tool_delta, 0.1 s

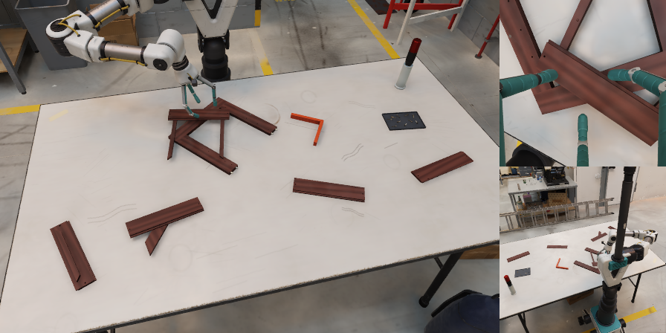R -171 958 1137, 29 95 6, -96 29 -1, 80, tips 0 -46 200, 40 23 199, -40 23 199. Base. Camera 1783, 1 76 66, 100 -1 0

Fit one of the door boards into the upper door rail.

R500506516500500500501t500500500i500500500m500500500 B500500500
